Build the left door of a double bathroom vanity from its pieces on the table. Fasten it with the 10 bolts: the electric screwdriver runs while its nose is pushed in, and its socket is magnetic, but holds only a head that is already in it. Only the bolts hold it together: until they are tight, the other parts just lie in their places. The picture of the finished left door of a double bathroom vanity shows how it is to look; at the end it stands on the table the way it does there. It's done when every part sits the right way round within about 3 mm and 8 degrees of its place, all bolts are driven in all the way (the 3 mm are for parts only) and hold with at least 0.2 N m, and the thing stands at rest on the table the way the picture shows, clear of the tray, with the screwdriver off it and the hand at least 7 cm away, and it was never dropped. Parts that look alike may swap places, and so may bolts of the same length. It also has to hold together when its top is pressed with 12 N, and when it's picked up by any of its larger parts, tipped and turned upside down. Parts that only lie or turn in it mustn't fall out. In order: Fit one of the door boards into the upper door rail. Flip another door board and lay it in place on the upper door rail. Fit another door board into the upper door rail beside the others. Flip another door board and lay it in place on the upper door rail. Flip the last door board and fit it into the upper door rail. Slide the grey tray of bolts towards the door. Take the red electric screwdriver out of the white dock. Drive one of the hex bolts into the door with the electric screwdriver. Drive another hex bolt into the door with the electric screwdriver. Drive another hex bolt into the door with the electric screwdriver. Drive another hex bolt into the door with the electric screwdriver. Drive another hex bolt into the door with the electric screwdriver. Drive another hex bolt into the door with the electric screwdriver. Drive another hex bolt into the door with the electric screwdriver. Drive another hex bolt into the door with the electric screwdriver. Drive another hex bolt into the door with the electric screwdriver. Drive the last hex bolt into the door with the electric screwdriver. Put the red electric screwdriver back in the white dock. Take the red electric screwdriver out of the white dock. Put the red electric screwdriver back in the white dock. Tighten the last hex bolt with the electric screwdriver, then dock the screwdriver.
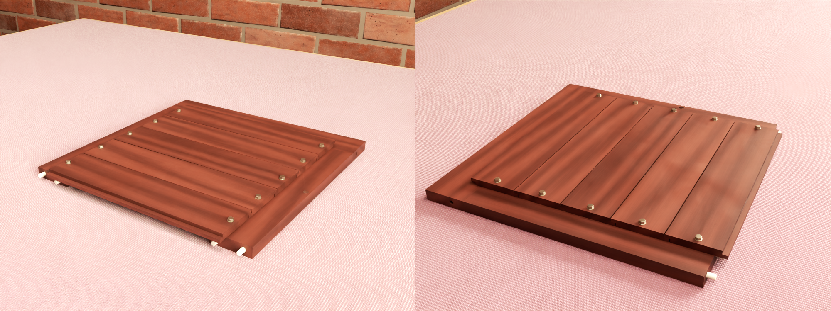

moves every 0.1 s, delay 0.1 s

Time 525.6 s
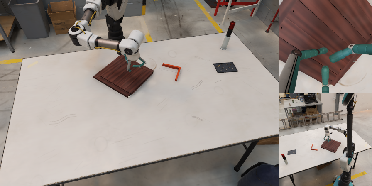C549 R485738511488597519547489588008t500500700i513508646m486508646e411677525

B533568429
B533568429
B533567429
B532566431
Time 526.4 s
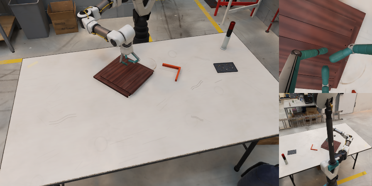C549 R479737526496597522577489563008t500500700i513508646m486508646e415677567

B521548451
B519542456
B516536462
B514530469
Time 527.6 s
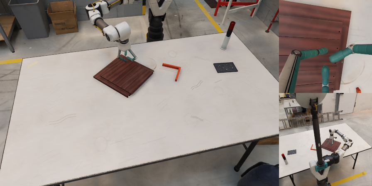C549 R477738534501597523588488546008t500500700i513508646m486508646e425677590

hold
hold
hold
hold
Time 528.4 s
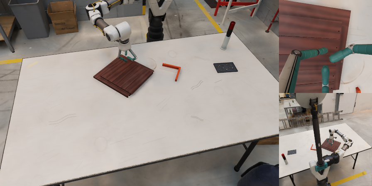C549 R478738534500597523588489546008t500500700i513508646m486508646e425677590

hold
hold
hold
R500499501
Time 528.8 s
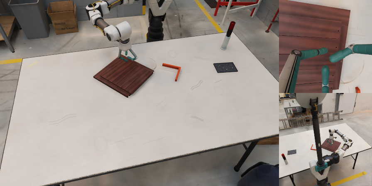C549 R479737534500597523588489546008t500500700i513508646m486508646e425677590

hold
hold
hold
hold
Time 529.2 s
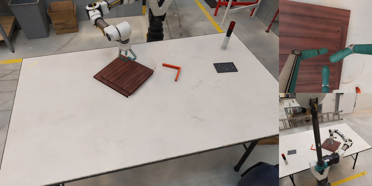C549 R478738534500597523588489546008t500500700i513508646m486508646e425677590

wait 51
R506496502500497499500
R515491502500493497500
R531489502499485494500
R547492503498477491500
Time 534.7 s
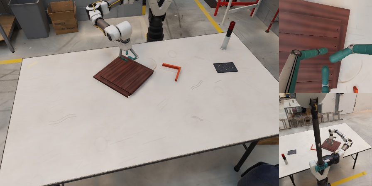C549 R480736534501597523586487550008t500500700i513508646m486508646e426677589

R559496503497471488500
R565499503497468487500
R567499503497467486500
R567499504496467486500
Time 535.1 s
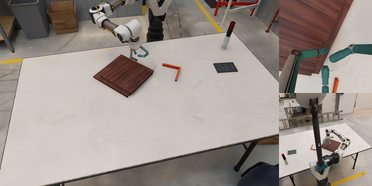C549 R499735534506598521564480574008t500500700i513508646m486508646e432679584

R567500504495467486500
R566500504494467486500
R567500504494466487500
R567499504494466487500
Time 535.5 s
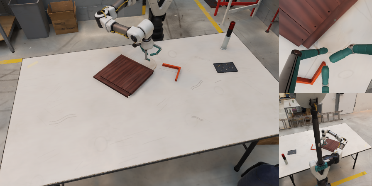C549 R523736535514597519524478594008t500500700i513508646m486508646e444683575

R568499504493467487500
R568499504492467486500e536506483
R568500504491467486500
R568500504491467487500
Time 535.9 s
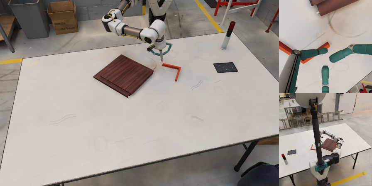C549 R543736535520596518490483598008t500500700i513508646m486508646e454685570

R568500504490468487500
R568500504490468487500
R567500504489468487500
R567500504488468487500
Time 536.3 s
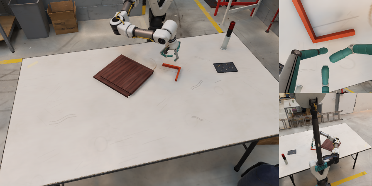C549 R565736535527595517454497589008t500500700i513508646m486508646e467686565

R567500504488468488500
R567500505487468488500
R568500505486468488500
R568501505486468488500
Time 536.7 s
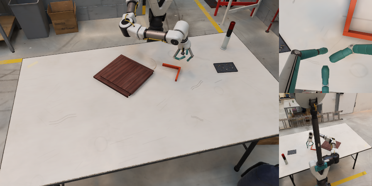C549 R587736536533593516426515566008t500500700i513508646m486508646e482688562

R568500504485469488500
R567501504485469488500
R567500504484469488500
R567500504484469488500
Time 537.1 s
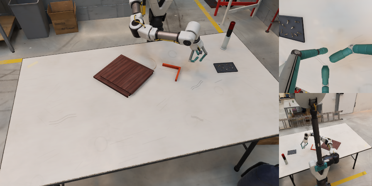C549 R609737536540591514412534533008t500500700i513508646m486508646e498689561

R566500504483470488500
R565502504483470488500
R555509504485475490500
R540518503489482493500
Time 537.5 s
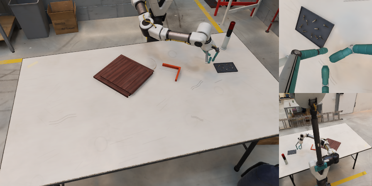C549 R632738536547587513413548491008t500500700i513508646m486508646e519689564

R523520502493490496500
hold
hold
R501500501
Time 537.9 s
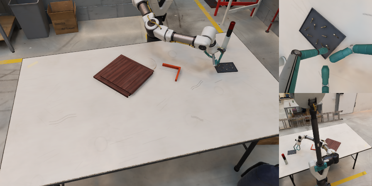C549 R638743536549587512416550480008t500500700i513508646m486508646e523691565

hold
hold
hold
hold
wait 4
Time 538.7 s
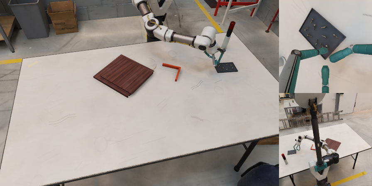C549 R638743536549586512416550480008t500500700i513508646m486508646e523691565

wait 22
R500500502
R501505508
R501511515
R502516519
R502518518
R501517513
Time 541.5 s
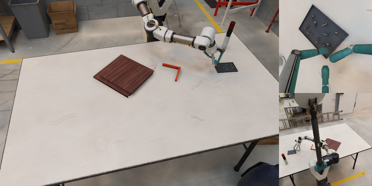C549 R639747540549586512416550480008t500500700i513508646m486508646e521694566

R501514508
R500509504
hold
hold
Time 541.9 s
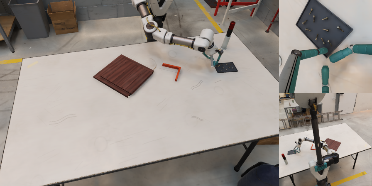C549 R639751542549586512416550480008t500500700i513508646m486508646e521696566

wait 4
R501501501
R501503501
R497504502
R489505505
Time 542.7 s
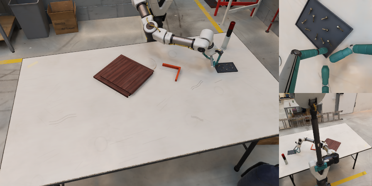C549 R639751542549586512416550480008t500500699i513508646m486508646e521696566

R479506508
R468506511
R460506513t500505499
R455505515t500510497
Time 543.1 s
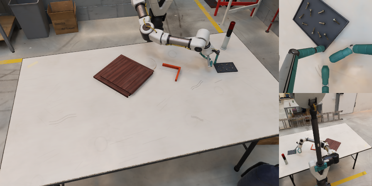C549 R632752544550586511416551480017t500486704i513508646m486508646e511699565

R451505518t500512497
R449505517t500520495
R448506517t500523494
R448506516t500525493
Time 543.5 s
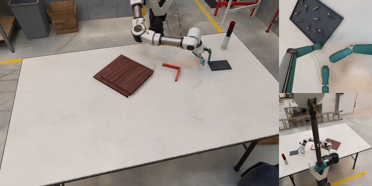C549 R620753548550586511416551481021t500480706i513508646m486508646e500701564

R448507516t500528492
R448507516t500531490
R447507517t500533489
R447507517t500534488
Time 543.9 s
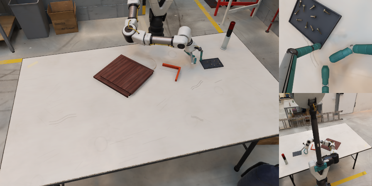C549 R605753554551585510417552481020t500481706i513508646m486508646e481703566

R446508517t500533488
R447509517t500533489
R447509517t500528490
R447509516t500528490
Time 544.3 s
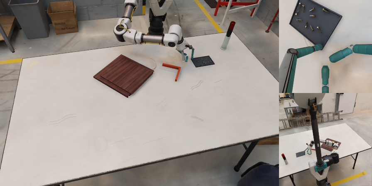C549 R592752558552585511417553481018t500484705i513508646m486508646e470703568

R447508517t500528490
R447507517t500529490
R448507516t500528490
R449508516t500528489
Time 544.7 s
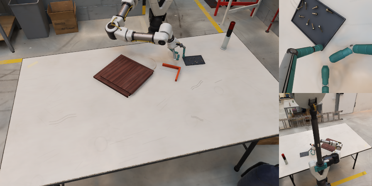C549 R577752562552585511417553481017t500486703i513508646m486508646e456703574

R449507517
R450507517
R449507517t500527490
R449507517
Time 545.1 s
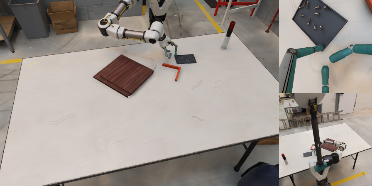C549 R563752567551585511417552481016t500488702i513508646m486508646e442701581

R449507517
R449507517
R449507517
R448507517
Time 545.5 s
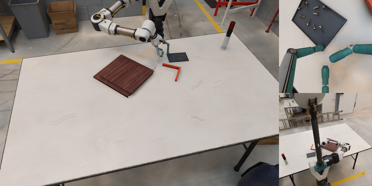C549 R549752571551585511417552481016t500488702i513508646m486508646e429697590

R448506517
R449506517
R451506517
R455506516
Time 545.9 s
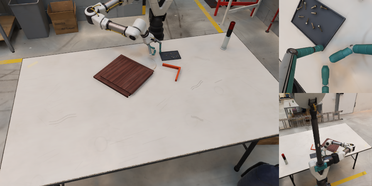C549 R533752576551585511417552481016t500488702i513508646m486508646e415689605

R463506514
R474506510
hold
R490506505
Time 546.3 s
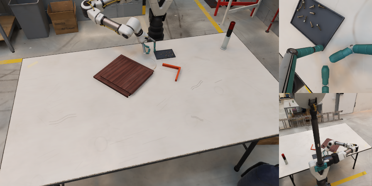C549 R526752579551585511417552480015t500489702i513508646m486508646e411684612

hold
hold
Re500509503
hold
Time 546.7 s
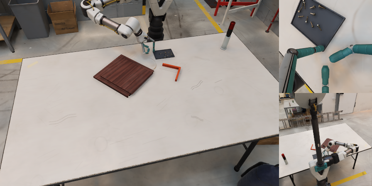C549 R525752579551585511417552480015t500490702i513508646m486508646e410683613

R497505502
R500503501
R502500500
R501496500t500525491
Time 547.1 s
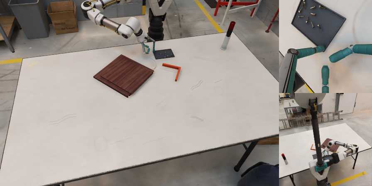C549 R526752579550586512417552480013t500492701i513508646m486508646e411686613

R499487500t500524491
R498477500t500524491
R497468500t500519492
R501461501t500493503
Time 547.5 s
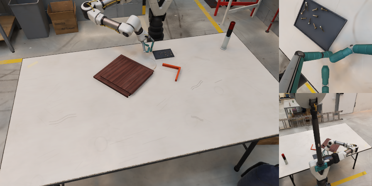C549 R525748579549586512416551480019t500517692i513508646m486508646e411686611

R502468502t500484507
R503479502t500485507
Rt500492503
Rt500497501
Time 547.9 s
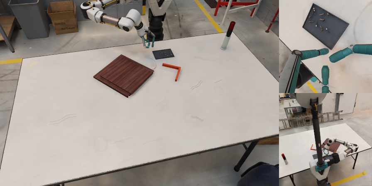C549 R525739579549586512416550480009t500502699i513508646m486508646e412684610

hold
hold
hold
hold
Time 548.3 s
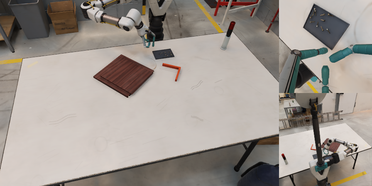C549 R525738579549586512416550480008t500500699i513508646m486508646e412684610

hold
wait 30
Rt500498501i501501502m500500502
Rt500481506i508505520m493505520
Rt500448508i530517544m470517544
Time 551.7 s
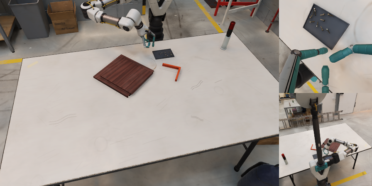C549 R525739579549586512416550480008t500500700i514508646m486508646e412684610

Rt500428503i555532547m445532547
Rt500429493i556532528m444532528
hold
Ri513508500m487508500
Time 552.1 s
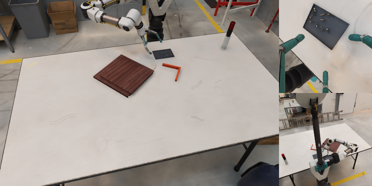C549 R525739579549586512416550480147t500422705i570541699m430540699e412684610

hold
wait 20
R501500501
hold
Re499494504
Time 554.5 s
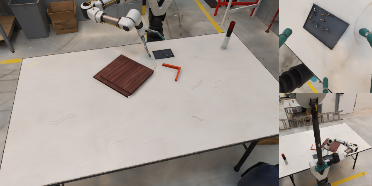C549 R525739579549586512416550480175t500404699i583549699m417548699e412684610

hold
Re499487506
R501500502e500486507
Re500483507
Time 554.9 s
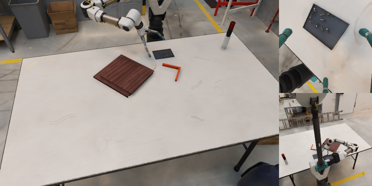C549 R525739579549586512416550480175t500404699i583549699m417548699e412683610

Re500482508
Re500482507
Re501481507
Re501480507
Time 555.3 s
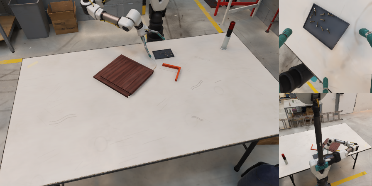C549 R525739579549586512416550480175t500404699i583549699m417548699e412678612

Re501480507
Re501480507
Re501482506
Re501482506
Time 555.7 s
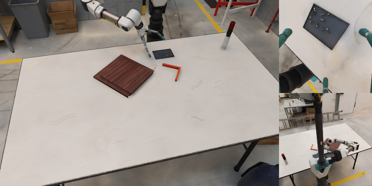C549 R525739579549586512416550480175t500404699i583549699m417548699e413672614

hold
R500498501e501485504
hold
Re500487504
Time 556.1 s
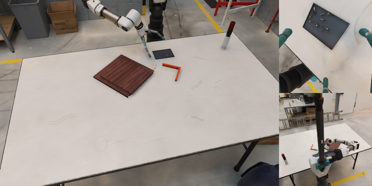C549 R525739579549586512416550480175t500404699i583549699m417548699e414667615

R501498502
hold
hold
hold
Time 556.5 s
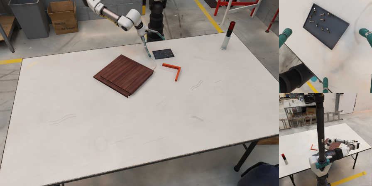C549 R525739579549586512416550480175t500404699i583549699m417548699e415664615

hold
hold
hold
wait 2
R501497501
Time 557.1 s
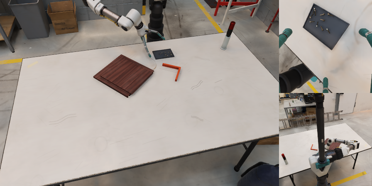C549 R525739579549586512416550480175t500404699i583549699m417548699e415664615

R501487501
R501473501
R501455501
R501442502
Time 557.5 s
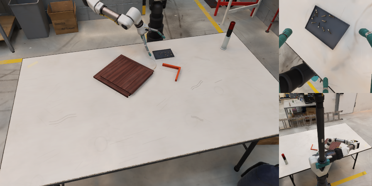C549 R525734579549586512416550480175t500404699i583549699m417548699e415663615

R500435501
R501432502
R501431502
R502431502e501481493
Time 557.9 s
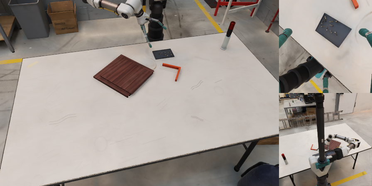C549 R525714579549586511416550480175t500404699i583549699m417548699e414658614

R502431502
R502431501
R502438501
R501447501
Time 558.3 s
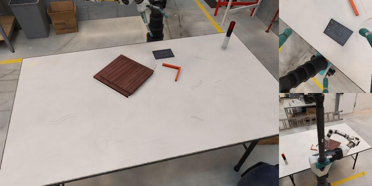C549 R526690579549586511416550480175t500404699i583549699m417548699e416652609

R501464501
hold
hold
hold
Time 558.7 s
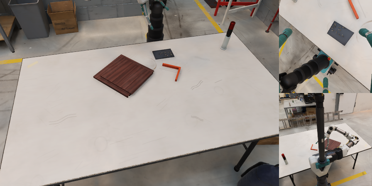C549 R526681579549586512416550480175t500404699i583549699m417548699e417650607

hold
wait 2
B501499503
B503499512
B507498527
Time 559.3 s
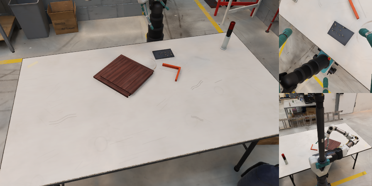C549 R527681578549586512416550479175t500404699i583549699m417548699e418650605

B510497542
B514497555
B517497565
B519496572
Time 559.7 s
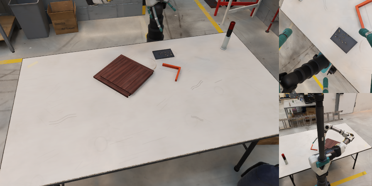C549 R540681573547586518419550469175t500404699i583549699m417548699e427650590

B520495576
B520496577
B519496573
B517496566
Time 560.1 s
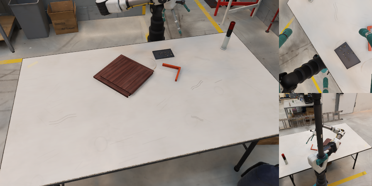C549 R565681567542586528428550453175t500404699i583549699m417548699e450650560

B514497557
B511498544
B507498529
B504499514
